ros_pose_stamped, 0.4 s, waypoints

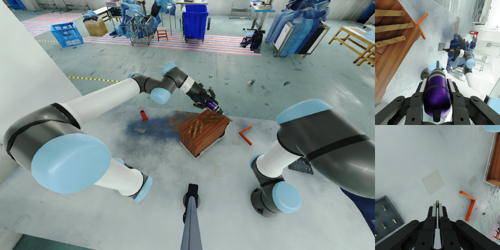R 333 -568 120, 13 51 -85, 40 76 52, 2. L 411 -47 390, -14 -82 -56, 8 -57 82, 36. Camera -87 11 856, 60 9 -80, 15 -99 0
right_pose: {position: {x: 0.3326, y: -0.5678, z: 0.1201}, orientation: {x: 0.215, y: 0.937, z: 0.276, w: 0.006}}
right_gripper: {position: 0.0022}
left_pose: {position: {x: 0.4114, y: -0.0466, z: 0.3902}, orientation: {x: 0.883, y: 0.000, z: -0.081, w: 0.463}}
left_gripper: {position: 0.0355}

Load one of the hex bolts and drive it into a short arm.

right_pose: {position: {x: 0.3454, y: -0.4639, z: 0.1566}, orientation: {x: 0.347, y: 0.834, z: 0.420, w: -0.093}}
right_gripper: {position: 0.0010}
left_pose: {position: {x: 0.4114, y: -0.0464, z: 0.3909}, orientation: {x: 0.882, y: 0.000, z: -0.081, w: 0.464}}
left_gripper: {position: 0.0257}
